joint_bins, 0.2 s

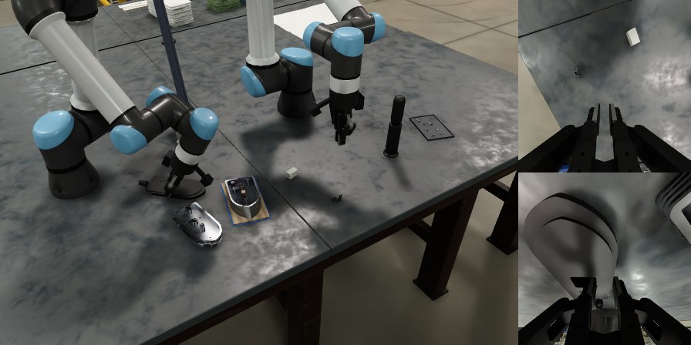R joints 30 11 127 109 98 -14, 286 -174 35, -34 -36 -87, 72 -69 1, 24. L joints 1 -1 118 117 90 76, 501 277 171, 0 0 -100, -97 26 0, 14. Camera 1306 -400 865, -70 36 -62, 49 87 -5

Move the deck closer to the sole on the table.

128 130 128 130 128 129 1 128 128 128 128 128 128 40
